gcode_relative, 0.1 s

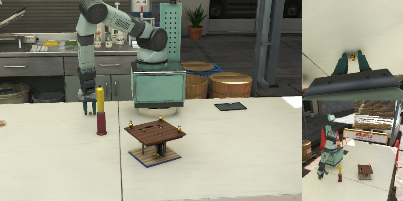R 37 -342 19, -23 2 -97, -6 -100 0, 32. Camera 1838 -210 707, -94 9 -33, 9 100 1

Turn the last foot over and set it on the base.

G91 G1 X0.0 Y0.0 Z-1.1
